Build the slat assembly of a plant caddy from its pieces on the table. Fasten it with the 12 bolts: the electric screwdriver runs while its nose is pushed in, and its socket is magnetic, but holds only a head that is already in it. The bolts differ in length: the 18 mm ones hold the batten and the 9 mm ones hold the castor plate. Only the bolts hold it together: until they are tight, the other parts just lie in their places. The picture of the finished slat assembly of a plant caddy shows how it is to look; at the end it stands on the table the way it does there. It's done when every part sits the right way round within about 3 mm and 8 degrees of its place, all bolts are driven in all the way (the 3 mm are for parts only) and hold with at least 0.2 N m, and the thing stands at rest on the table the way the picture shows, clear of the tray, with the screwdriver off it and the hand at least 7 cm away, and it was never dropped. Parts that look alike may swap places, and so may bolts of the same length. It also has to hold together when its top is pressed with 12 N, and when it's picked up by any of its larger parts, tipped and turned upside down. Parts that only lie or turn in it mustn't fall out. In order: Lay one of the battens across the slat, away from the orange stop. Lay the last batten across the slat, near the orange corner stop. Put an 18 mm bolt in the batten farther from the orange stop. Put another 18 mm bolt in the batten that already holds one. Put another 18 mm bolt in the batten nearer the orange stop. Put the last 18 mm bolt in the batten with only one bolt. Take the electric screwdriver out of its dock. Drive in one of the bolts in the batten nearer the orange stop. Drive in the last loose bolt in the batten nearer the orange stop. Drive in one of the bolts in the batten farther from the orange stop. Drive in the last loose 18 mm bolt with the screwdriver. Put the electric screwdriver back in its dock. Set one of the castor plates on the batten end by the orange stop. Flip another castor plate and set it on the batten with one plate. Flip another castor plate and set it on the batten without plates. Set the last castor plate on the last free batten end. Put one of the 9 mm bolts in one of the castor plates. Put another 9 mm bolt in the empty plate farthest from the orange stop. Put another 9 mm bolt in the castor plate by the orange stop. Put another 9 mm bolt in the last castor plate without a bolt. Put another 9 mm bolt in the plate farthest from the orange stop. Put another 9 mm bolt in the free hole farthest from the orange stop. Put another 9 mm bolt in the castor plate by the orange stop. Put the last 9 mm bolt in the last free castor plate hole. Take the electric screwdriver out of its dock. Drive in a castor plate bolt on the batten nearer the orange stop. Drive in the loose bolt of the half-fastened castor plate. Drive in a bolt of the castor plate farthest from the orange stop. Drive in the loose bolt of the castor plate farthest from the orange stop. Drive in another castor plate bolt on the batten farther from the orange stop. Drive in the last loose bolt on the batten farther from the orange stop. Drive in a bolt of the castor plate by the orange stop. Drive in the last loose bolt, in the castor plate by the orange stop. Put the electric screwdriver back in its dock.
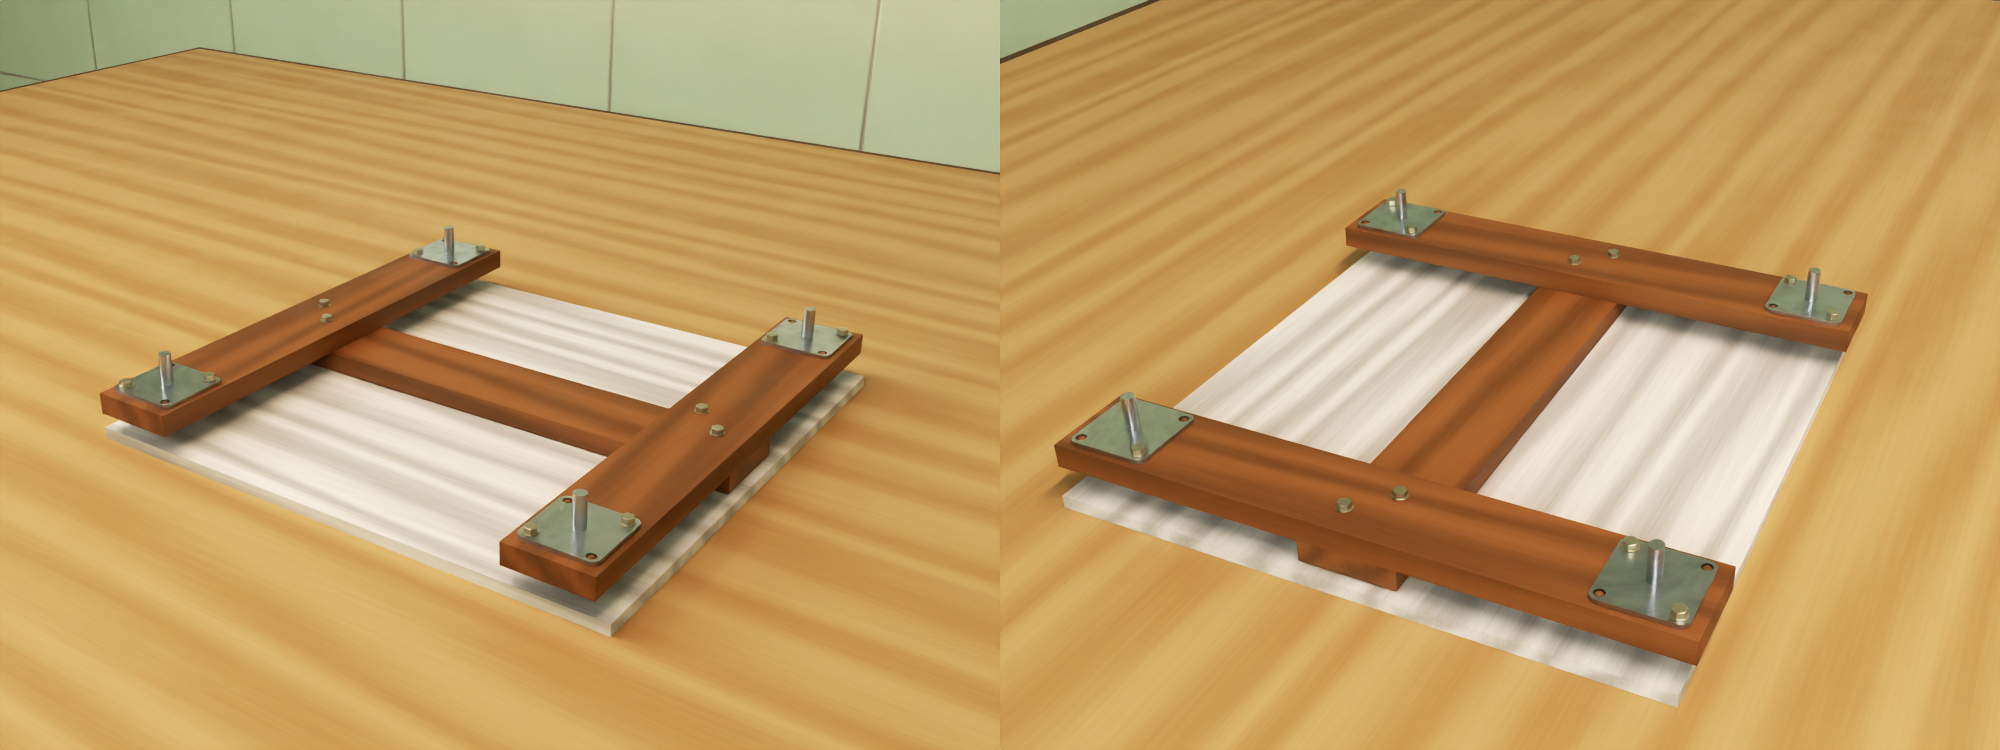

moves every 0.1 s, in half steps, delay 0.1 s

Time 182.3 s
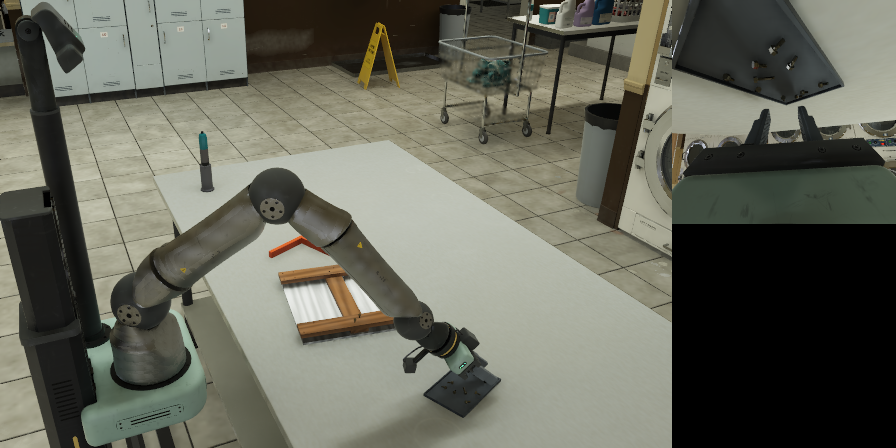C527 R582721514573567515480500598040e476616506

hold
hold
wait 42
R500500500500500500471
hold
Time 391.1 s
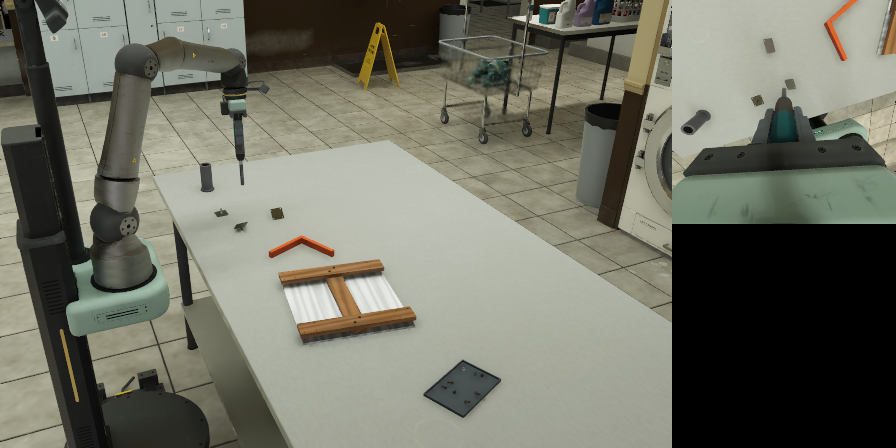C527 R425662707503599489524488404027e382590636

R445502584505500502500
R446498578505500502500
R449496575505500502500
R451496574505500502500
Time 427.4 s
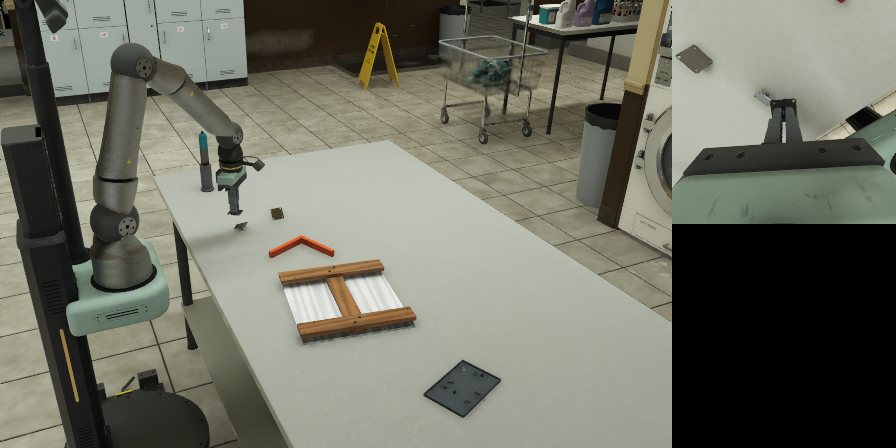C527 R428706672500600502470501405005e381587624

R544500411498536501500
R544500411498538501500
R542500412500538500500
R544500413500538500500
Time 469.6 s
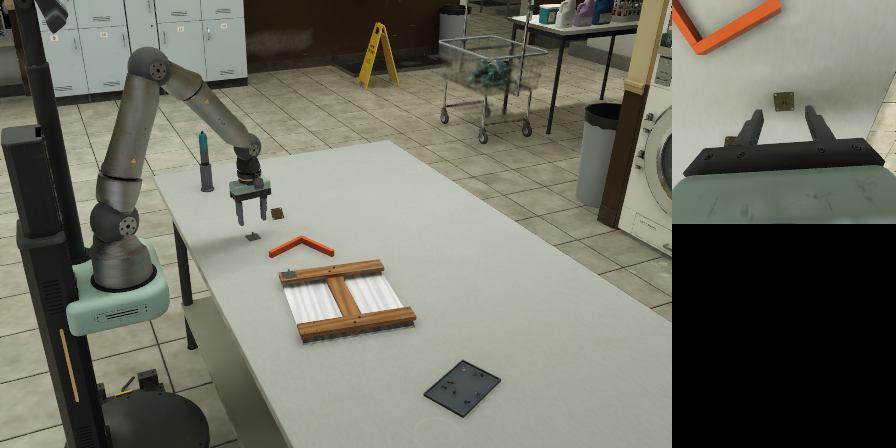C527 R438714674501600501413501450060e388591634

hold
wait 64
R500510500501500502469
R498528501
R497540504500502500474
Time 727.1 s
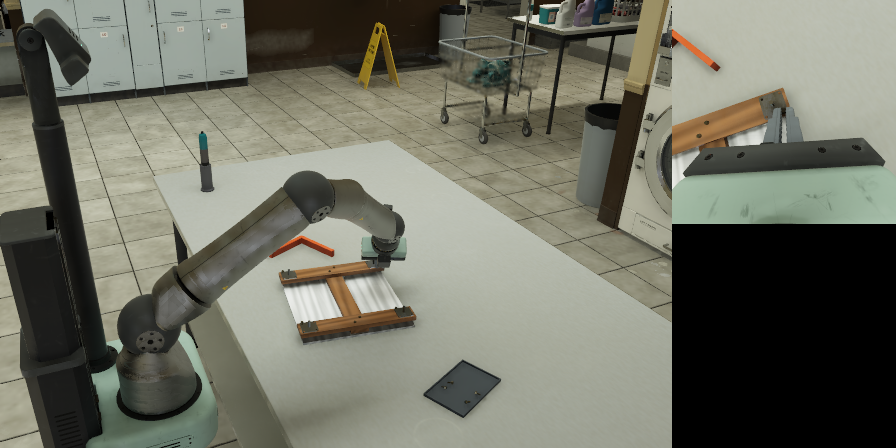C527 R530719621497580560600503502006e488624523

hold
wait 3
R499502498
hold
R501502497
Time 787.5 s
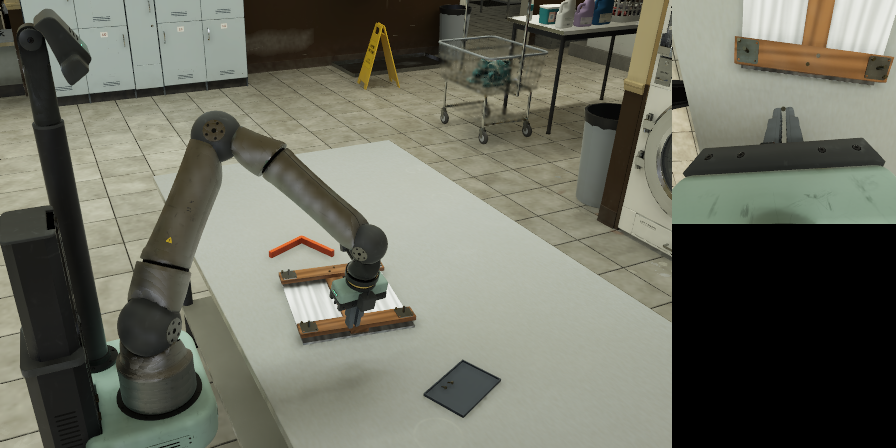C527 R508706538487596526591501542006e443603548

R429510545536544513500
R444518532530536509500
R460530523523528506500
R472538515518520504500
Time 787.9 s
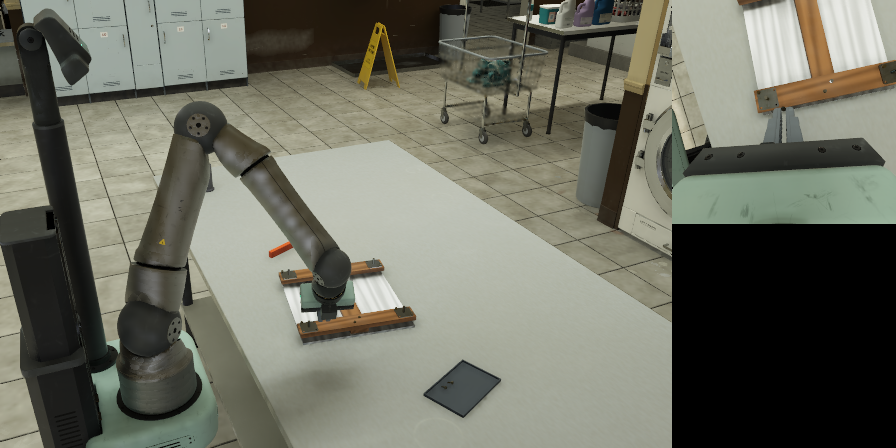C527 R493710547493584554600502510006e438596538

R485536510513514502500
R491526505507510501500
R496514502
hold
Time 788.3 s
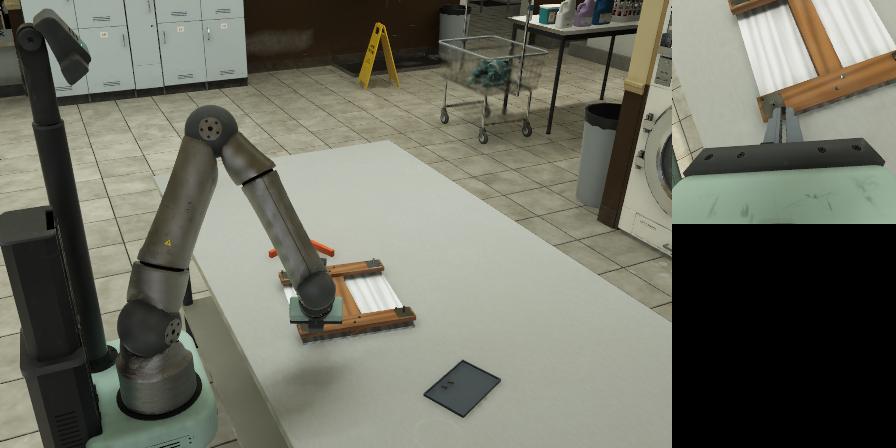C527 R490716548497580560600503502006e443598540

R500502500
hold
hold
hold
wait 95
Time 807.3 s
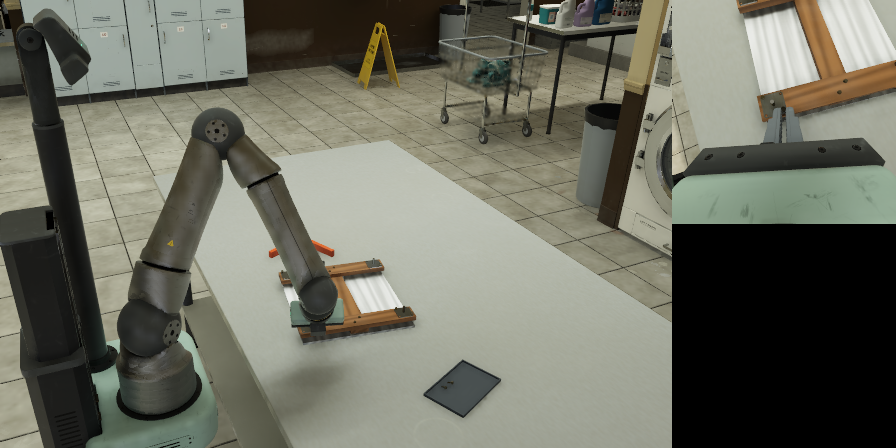C527 R490717549493577563599498513006e445599540

R505502502512454485500
R504502503509462486500
R503500501506476490500
R500502500503490496500
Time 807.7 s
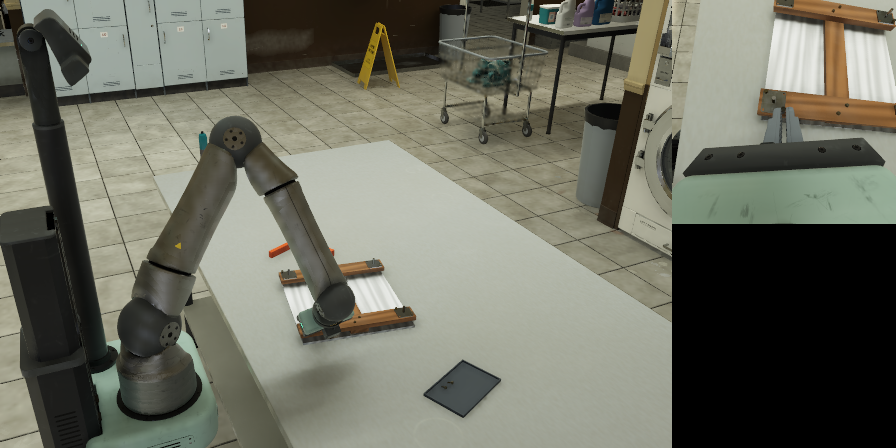C527 R491717549481573565589485542006e453604541

hold
R500500500
R500498500500500500500
hold
hold
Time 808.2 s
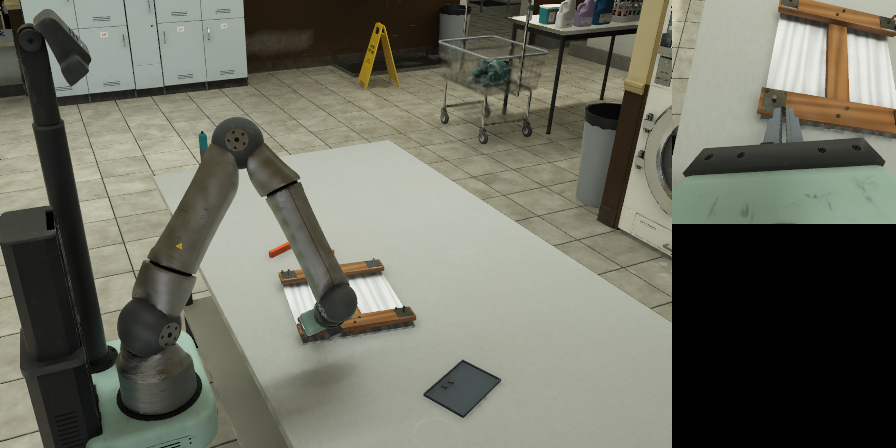C527 R491717549480573565588484544006e454604541

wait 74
R500502500
R497506504496498502500
R497510506493498504500
R497510504
R500506500
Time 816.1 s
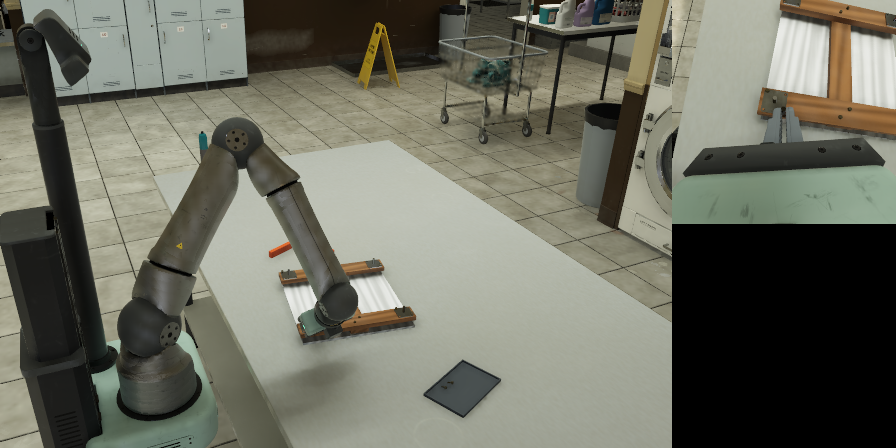C527 R491718550479575563588487546006e454605543

hold
R500502500
hold
R500504500
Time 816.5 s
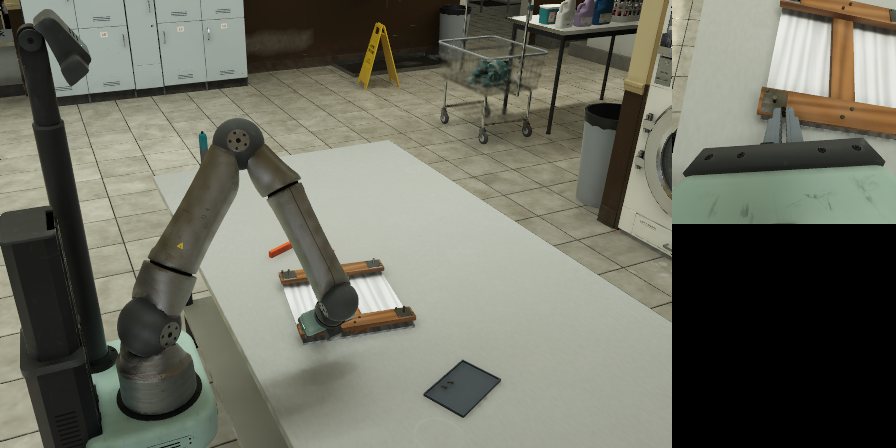C527 R491719550479575563588487546006e454605543

hold
R501502497
hold
R501502497
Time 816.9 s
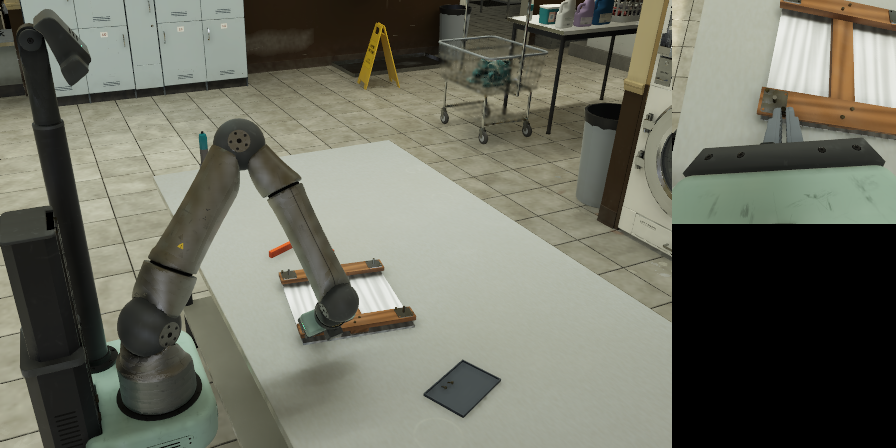C527 R491719550479574563588487546006e454606543

hold
R501502497
hold
R501502497
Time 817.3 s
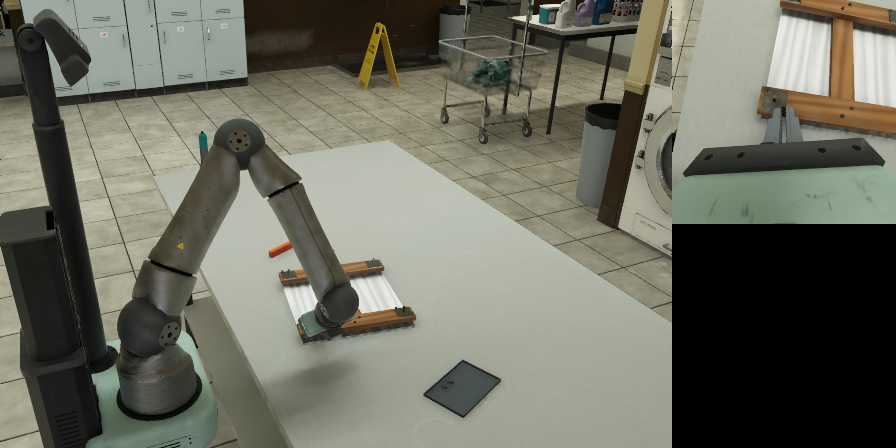C527 R491719549479575563588487546006e455606542

hold
R502502499497500499500
R500500500490498494500
R499498503483498489500
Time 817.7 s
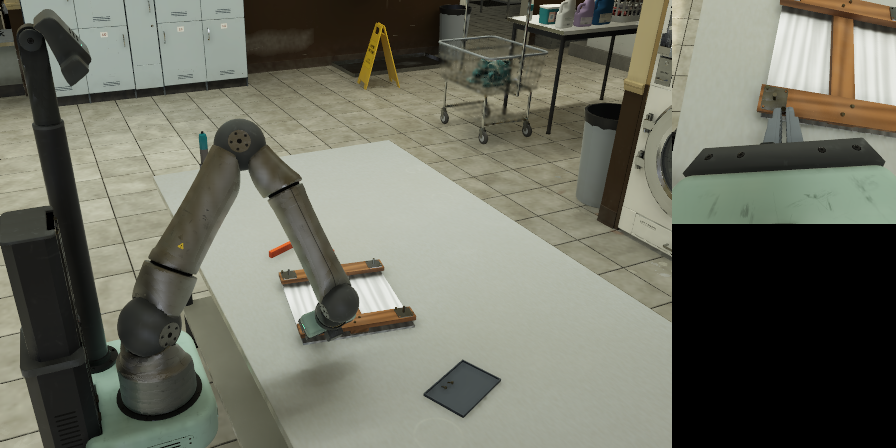C527 R491719549479576561588487546006e453605543

R499498503477500487500
R498500501476500485500
R499502503479500486500
R499502503481500490500
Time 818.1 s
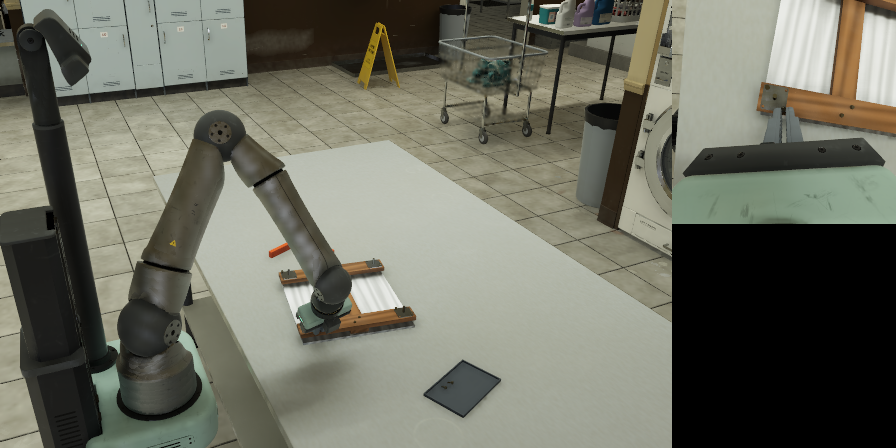C527 R491719549488587548586485549006e441600543

R499502503487500493500
R498502501494500497500
hold
R499502503500500500500
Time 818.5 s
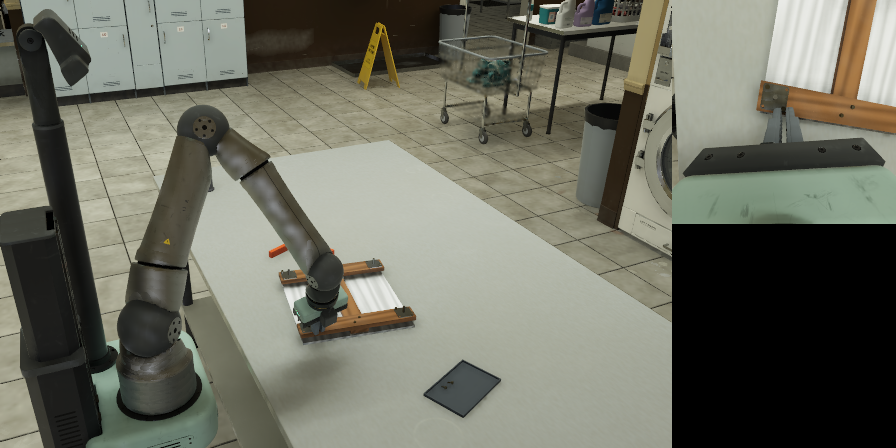C527 R491719549492591540585486550006e437599544

hold
hold
hold
hold
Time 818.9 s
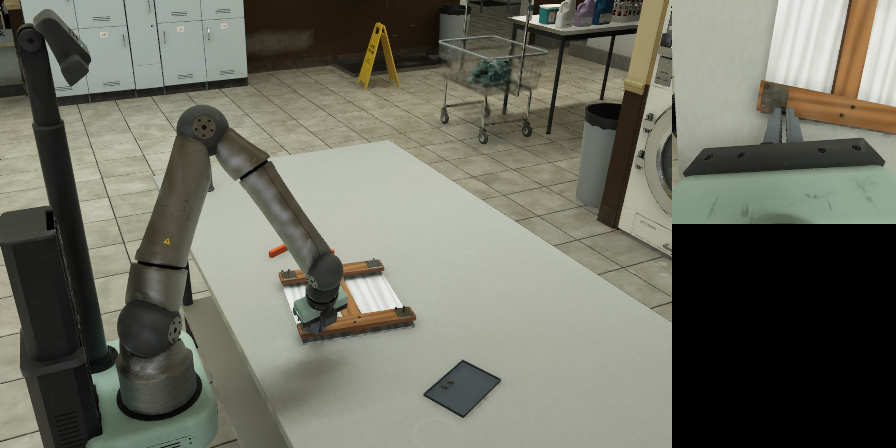C527 R491719549492591540586486550006e437599544

Re545446358
hold
hold
hold
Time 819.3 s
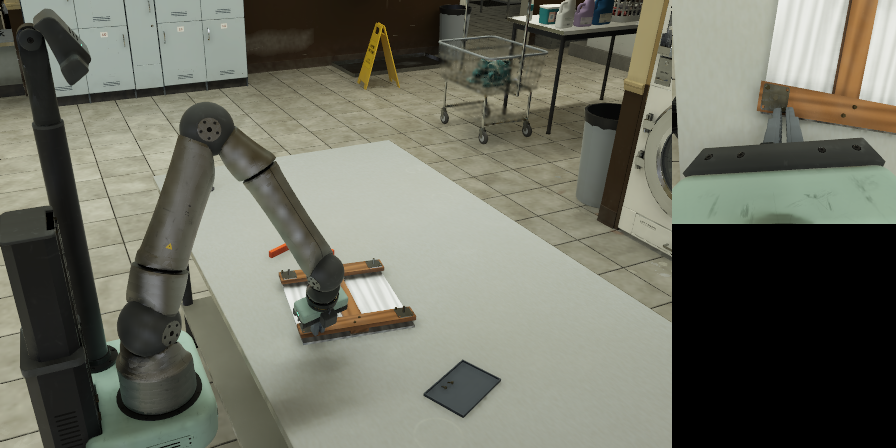C527 R491719549492591540586486550006e443593526

hold
hold
hold
hold
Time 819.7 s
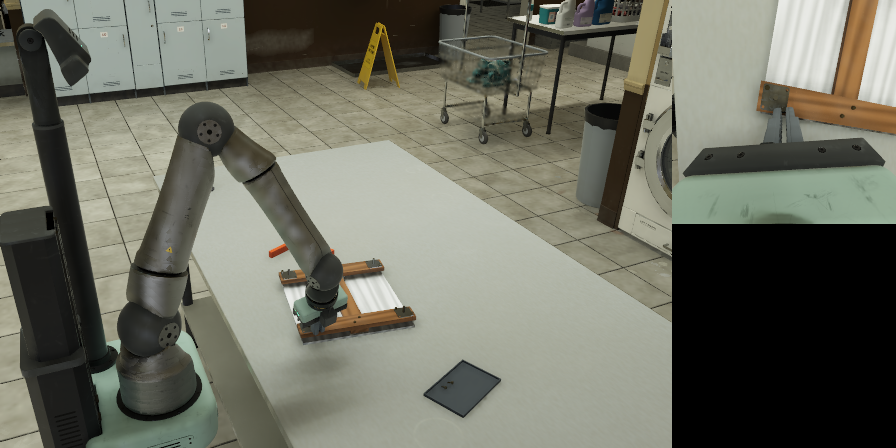C527 R491720549492591540586486550006e443593526

hold
hold
hold
hold
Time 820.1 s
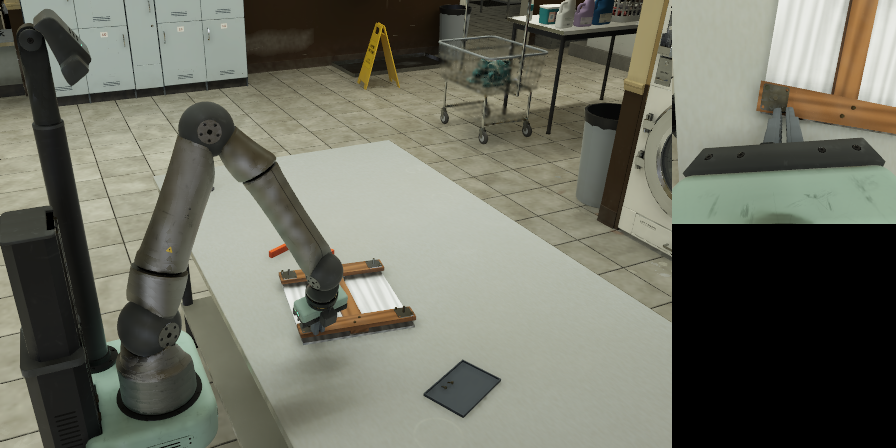C527 R491720549492591540585486550006e443593526

hold
hold
hold
hold
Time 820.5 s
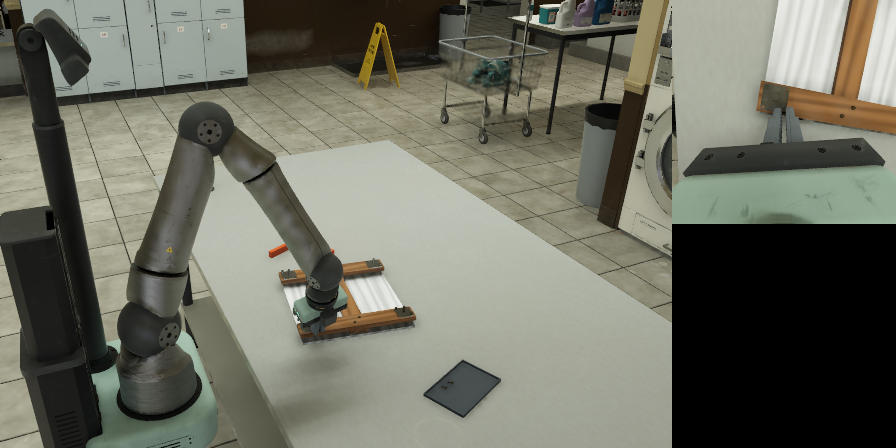C527 R491720549492591540585486550006e443593526

hold
hold
hold
hold
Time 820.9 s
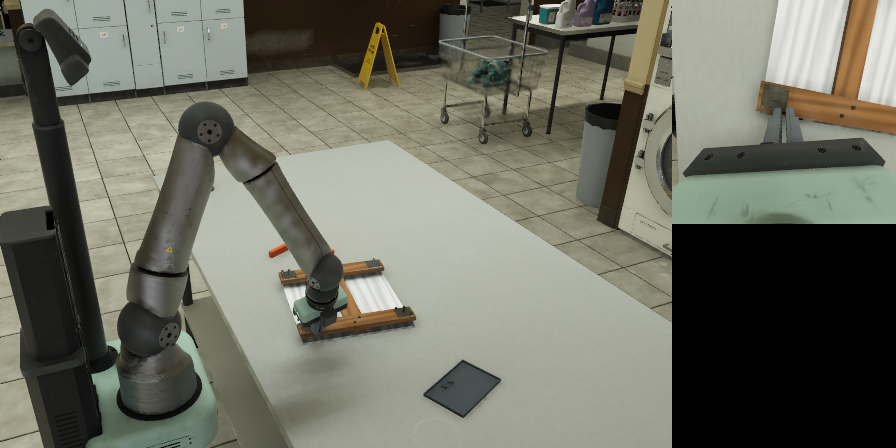C527 R491720549492591540585486550006e443593526

hold
hold
hold
hold
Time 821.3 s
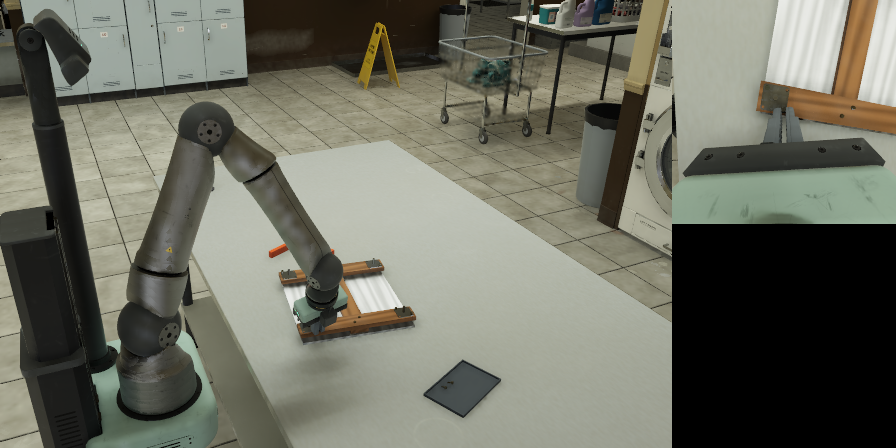C527 R491720549492591540585486550006e443593526

hold
hold
hold
hold
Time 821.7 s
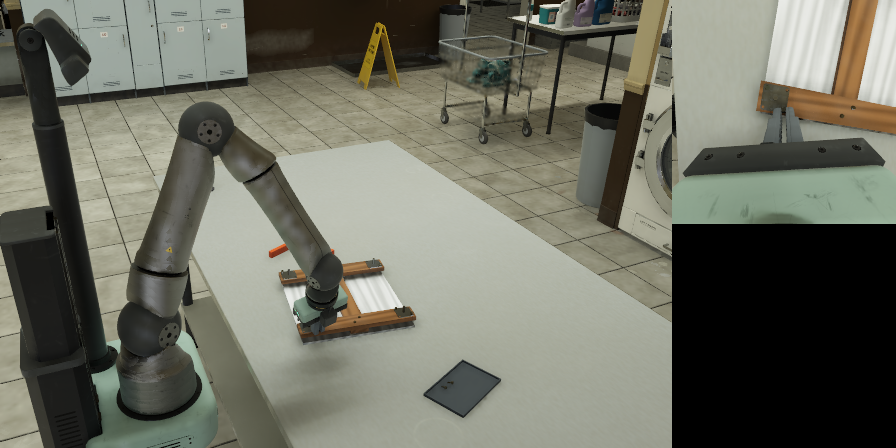C527 R491720549492591540585486550006e443593526

hold
hold
hold
hold
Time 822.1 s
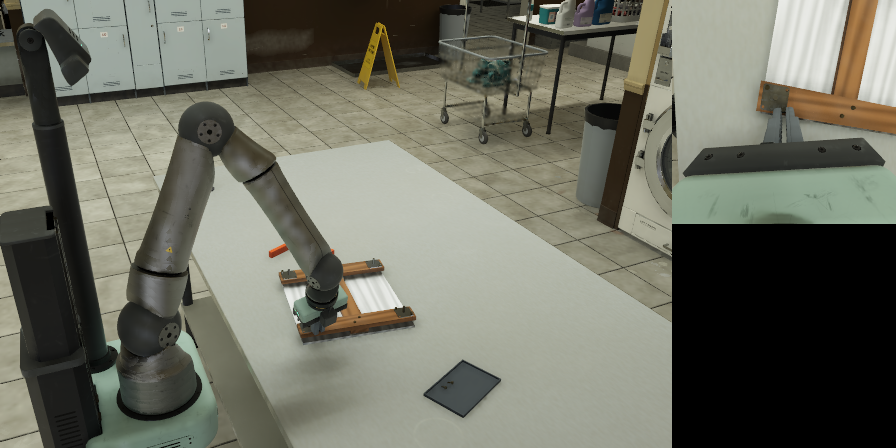C527 R491720549492591540585486550006e443593526

hold
hold
hold
hold
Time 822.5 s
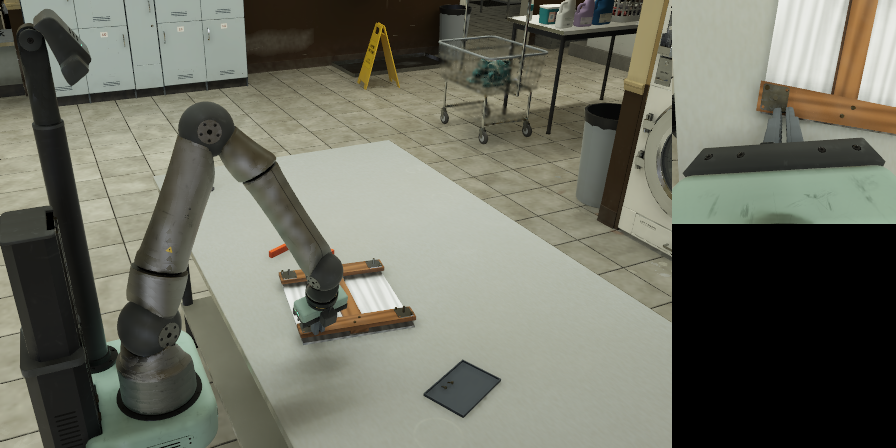C527 R491720549492591540585486550006e443593526

hold
hold
hold
hold
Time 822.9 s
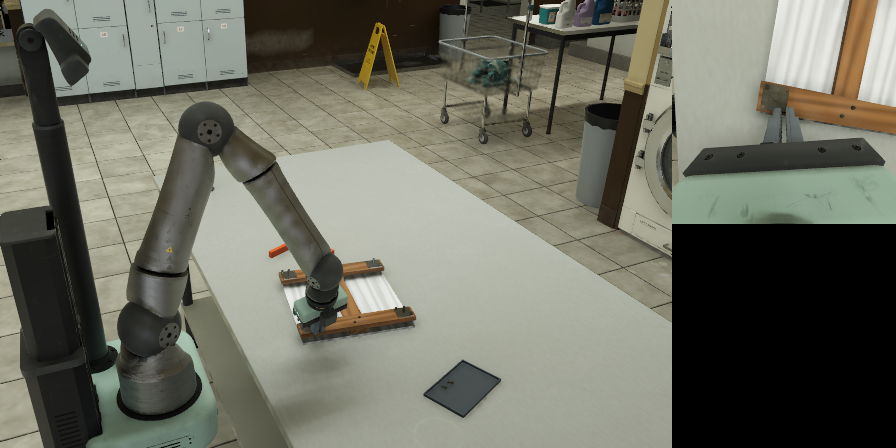C527 R491720549492591540585486550006e443593526

hold
hold
hold
hold
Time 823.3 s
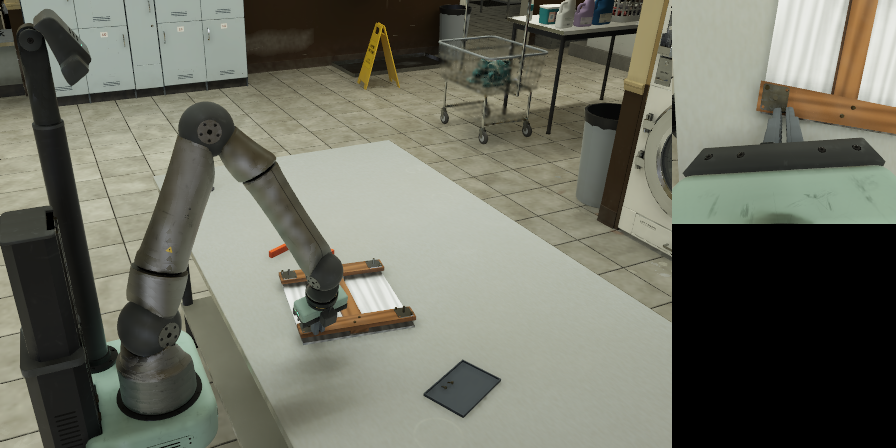C527 R491720549492591540585486550006e443593526

hold
hold
hold
hold
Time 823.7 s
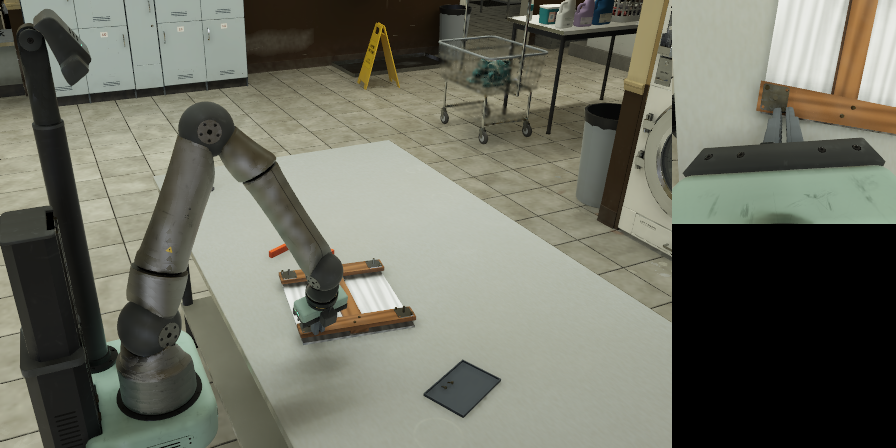C527 R491720549492591540585486550006e443593526

hold
hold
hold
hold
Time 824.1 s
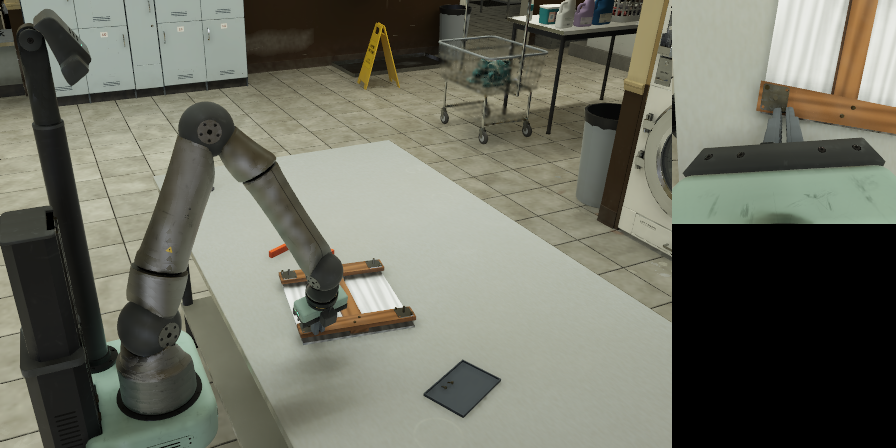C527 R491720549492591540585486550006e443593526

hold
hold
hold
hold
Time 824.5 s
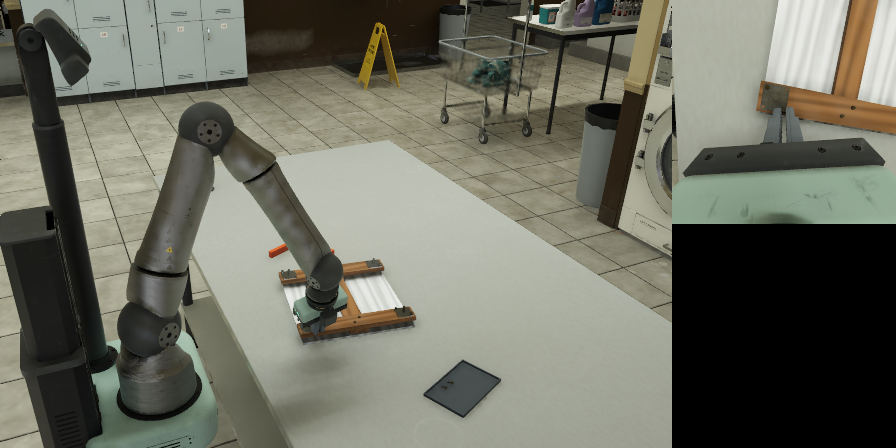C527 R491720549492591540585486550006e443593526

hold
hold
hold
hold
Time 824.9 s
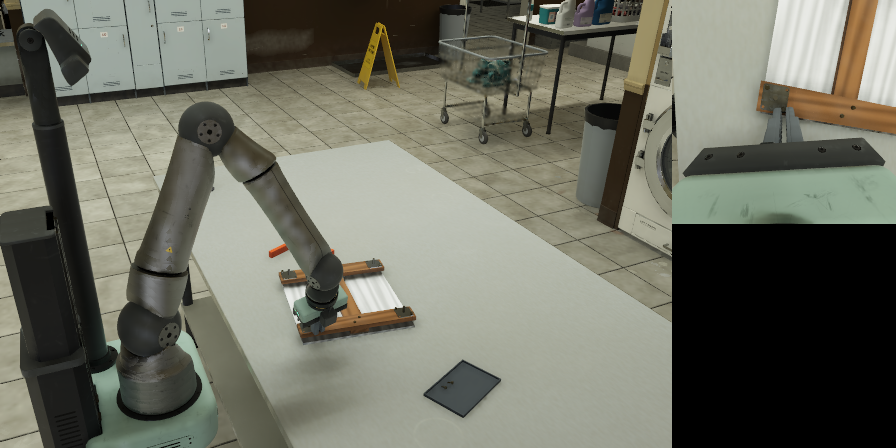C527 R491720549492591540585486550006e443593526

hold
hold
hold
hold
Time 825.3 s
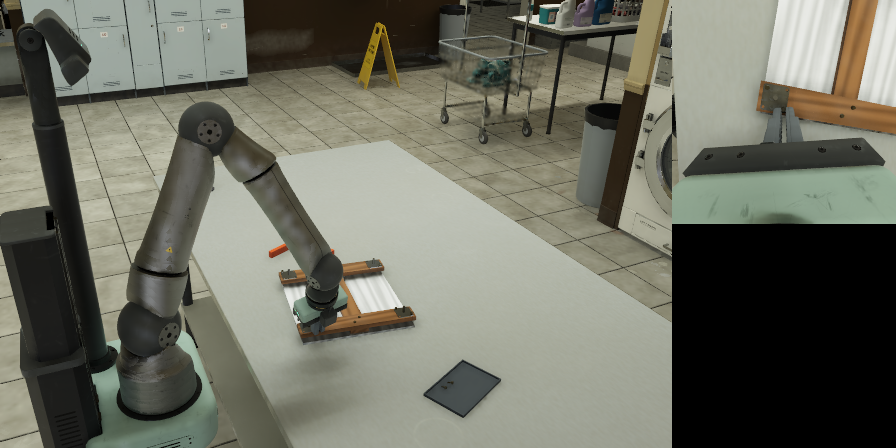C527 R491720549492591540585486550006e443593526

hold
hold
hold
hold
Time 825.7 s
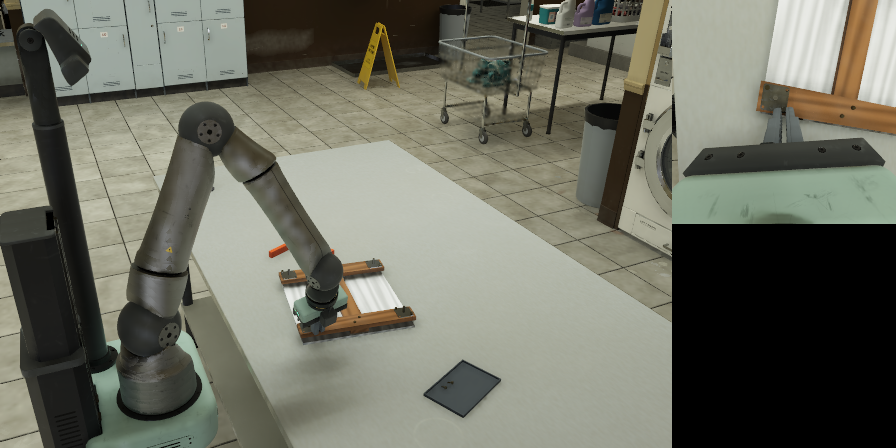C527 R491720549492591540585486550006e443593526

hold
hold
hold
hold
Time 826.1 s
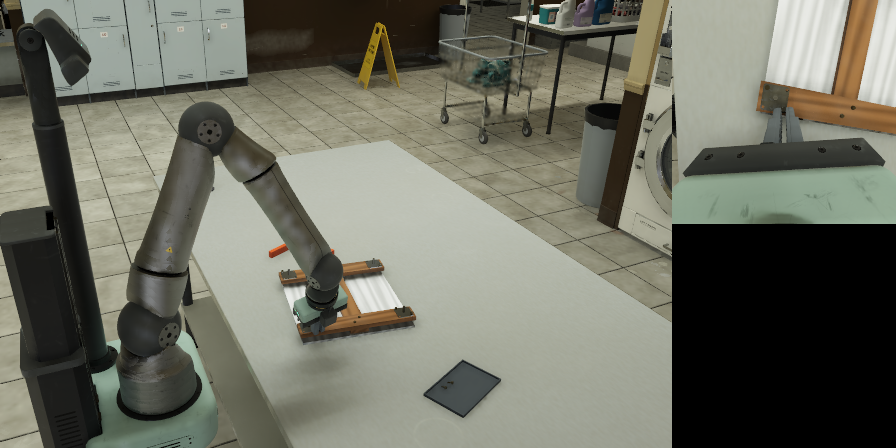C527 R491720549492591540585486550006e443593526

hold
hold
hold
R500500500500500500514
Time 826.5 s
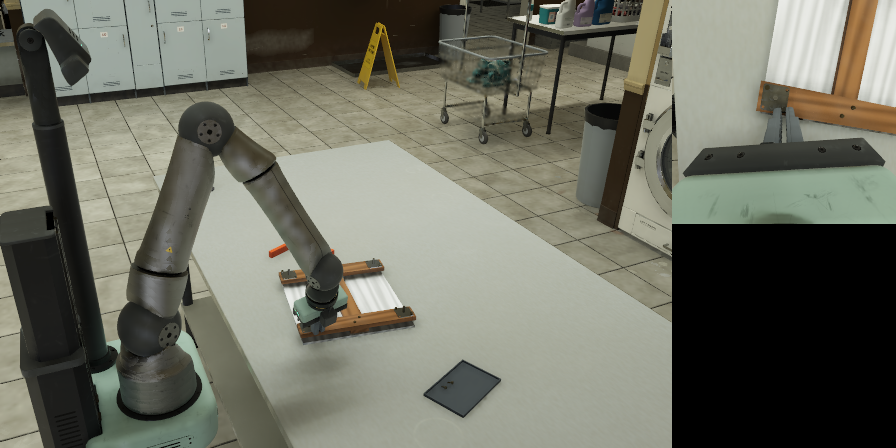C527 R491720549492591540585486550006e443593526

R500500500500500500506
hold
R500486500
R498466501
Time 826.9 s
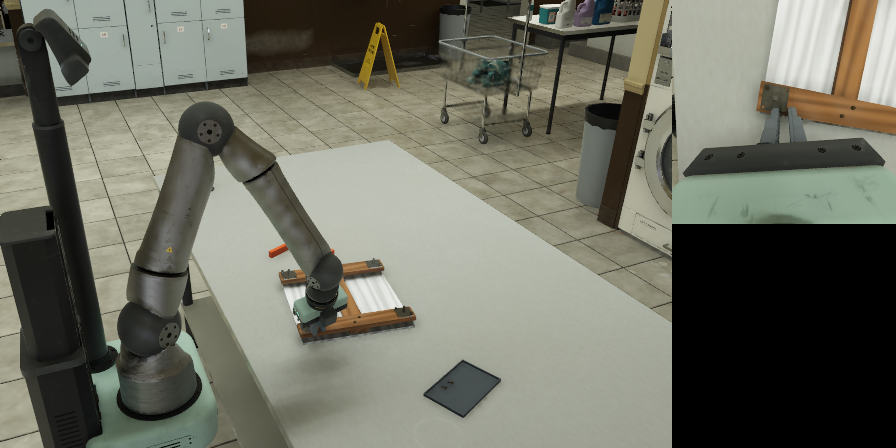C527 R491718549492591540585486550012e442592525

R498442501
R498424501
R498420501
R500424500
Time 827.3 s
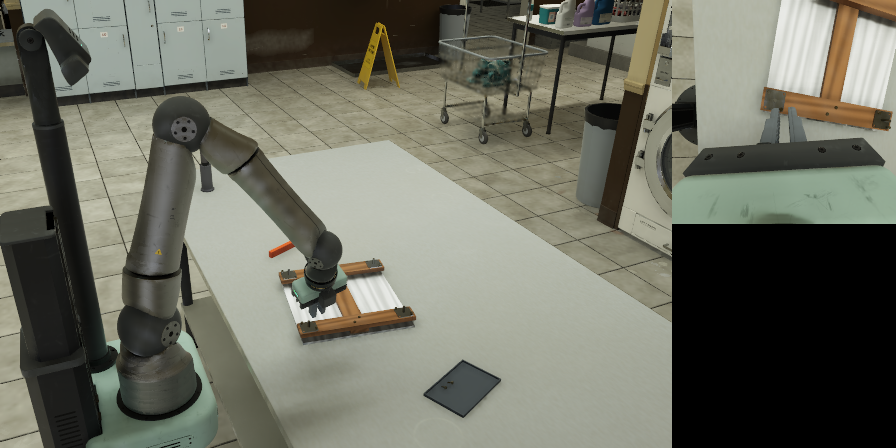C527 R490703550492591540585486550012e431586514

R502436499
R502450499
R502466499
R502478499
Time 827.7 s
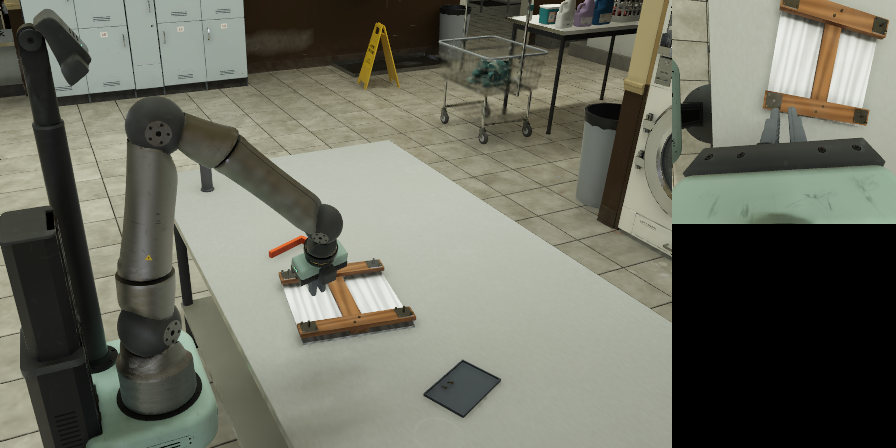C527 R491692549492591540585486550012e426584506

R500488500
hold
hold
hold
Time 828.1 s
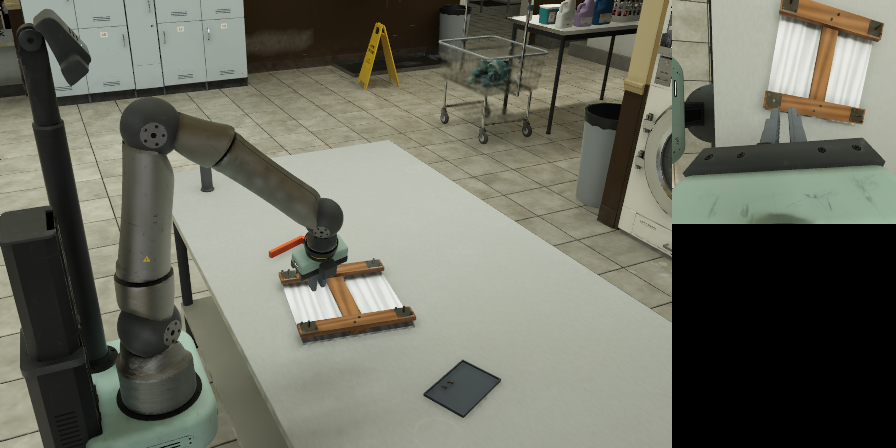C527 R491690549492591540585486550012e425584503

hold
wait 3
R501500502
R506498503501502497500
R521494509505506493500
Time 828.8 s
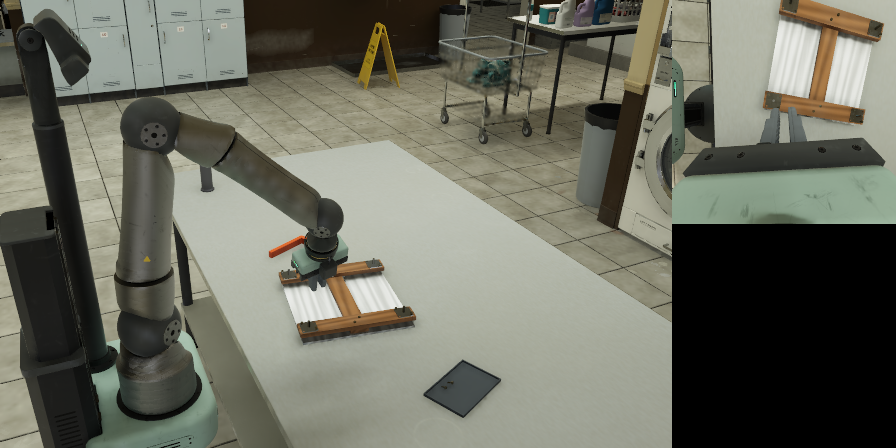C527 R491690549492591540586486550012e425584503

R537490514508510489500
R556484520509514484500
R571476523514518479500
R588470521515522474500
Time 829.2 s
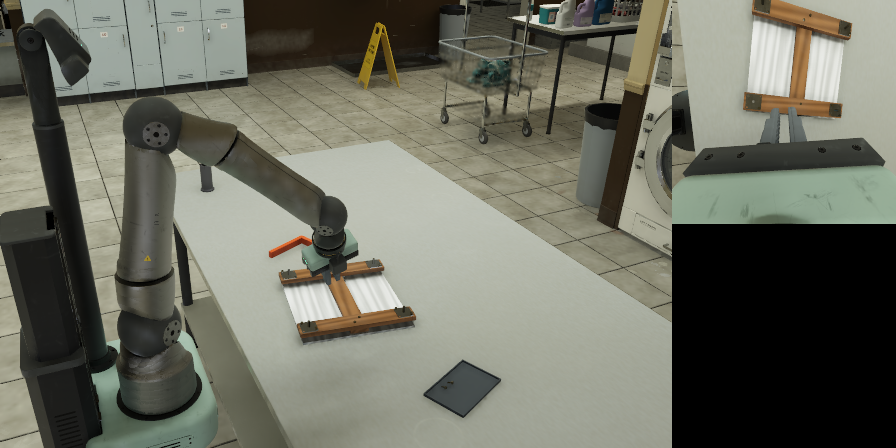C527 R503686554508588547588471539012e426584505

R604462517515528469500
R616454509514534467500
R625444497515540465500
R632438480513546464500e516502505
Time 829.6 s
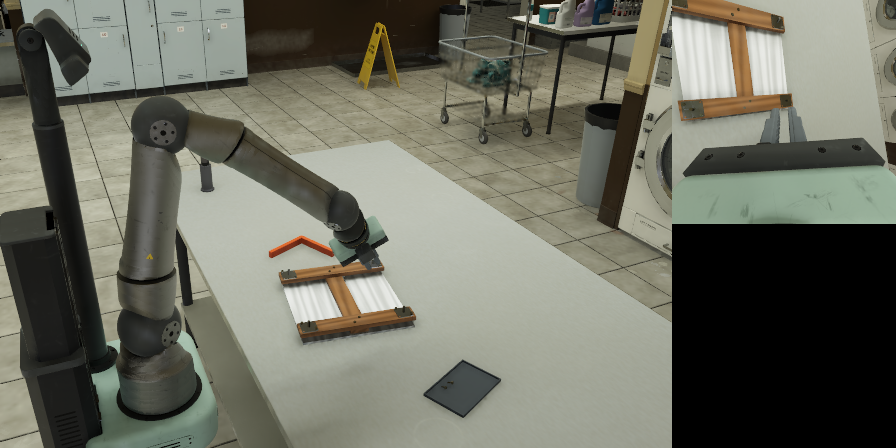C527 R529676556541576550584447512012e429585508

R635434460510552463500
R631432440509556466500
R618436419507560471500
R606444401505566475500e526506502
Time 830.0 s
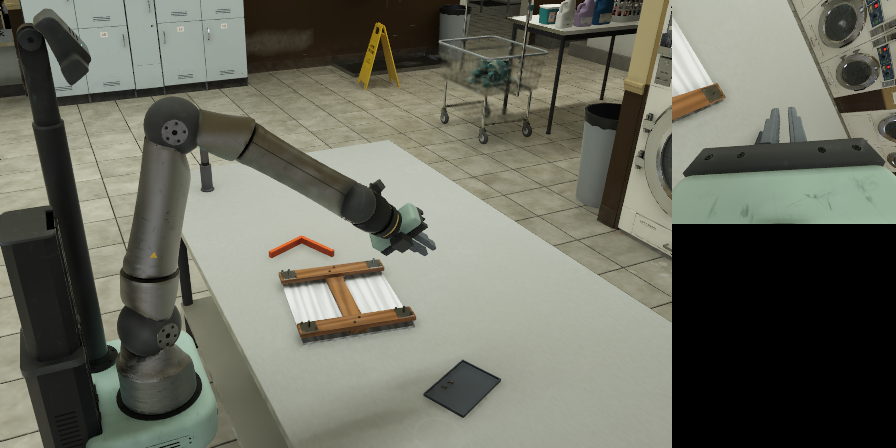C527 R554664546571561534569430481012e433586510

R587454386504570482500
R562466374504570491500
R539484377505570502500
R518508384506568511500
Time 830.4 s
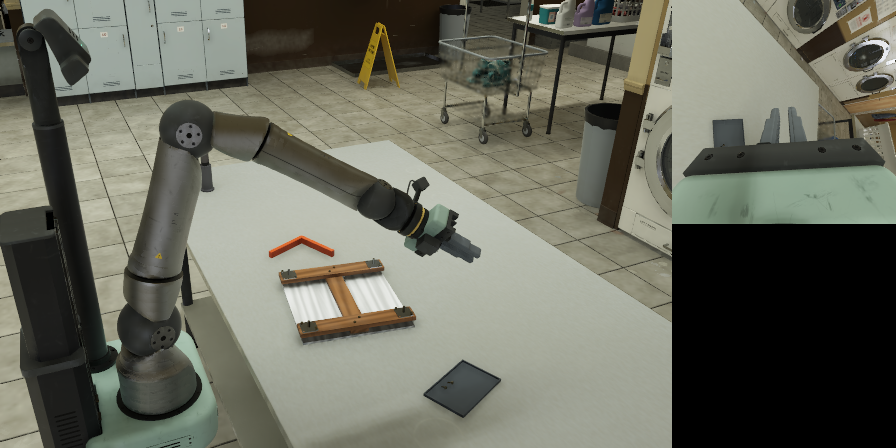C527 R572655517584554488540426445012e441588511

R499528401509564518500e539512497
R486548422514556527500
R477564444520548533500
R472572469522540533500
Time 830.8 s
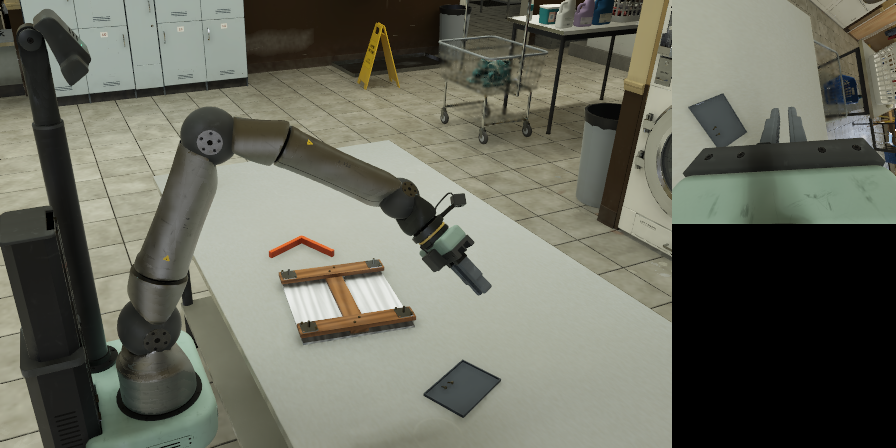C527 R570663500564568464525437427012e447590511

R469572485525536534500e547520486
R468568499529530537500
R466560509532526535500
R467552520531520533500
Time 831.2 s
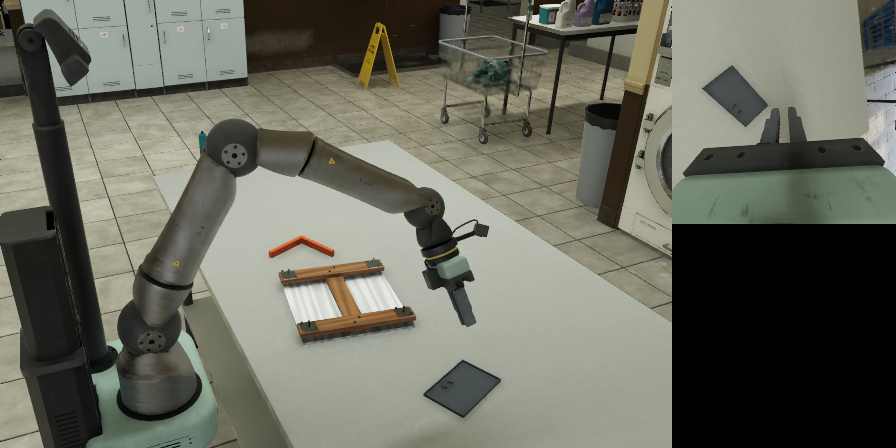C527 R562680498530590469517463408012e460596508

R471542527531516529500
R475532529529512525500
R479524529527508522500
R485516526524506519500
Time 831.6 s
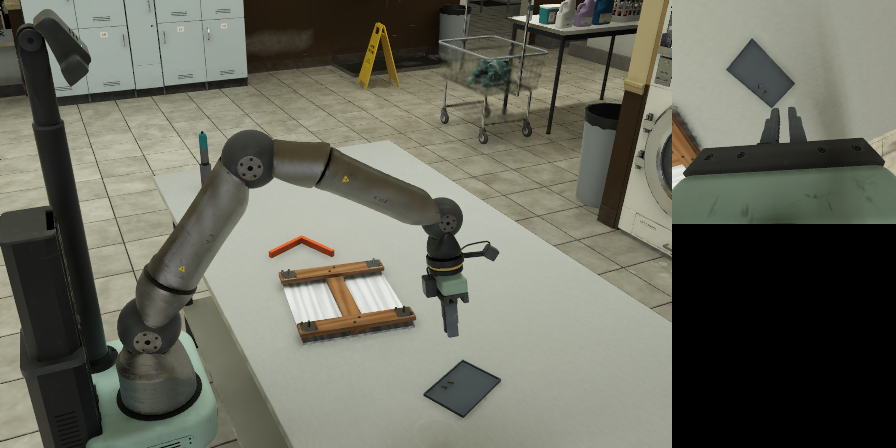C527 R557687504511598486513485402012e465598505

R486510521519504515500
R491506516515504510500
R494504510510502506500
hold
